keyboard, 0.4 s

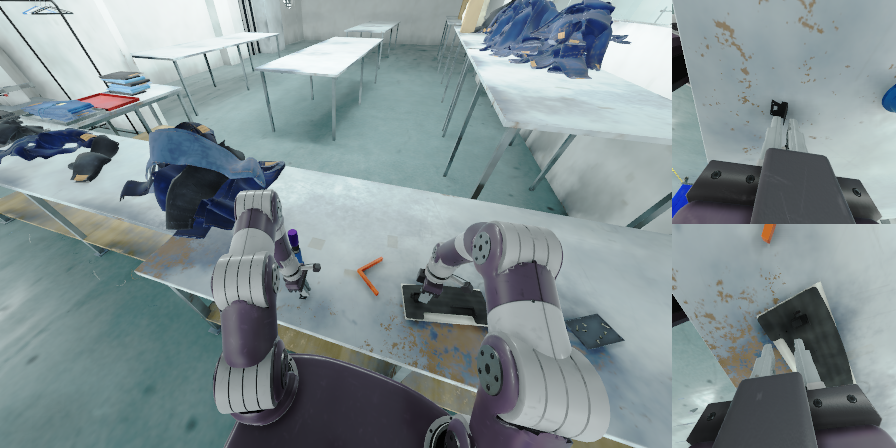R 302 716 367, 0 100 0, 38 0 92, 30. L -117 808 427, 26 97 -4, 14 0 99, 11. Base. Camera 835, 0 71 70, 100 0 0

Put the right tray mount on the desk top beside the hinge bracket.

L> f2
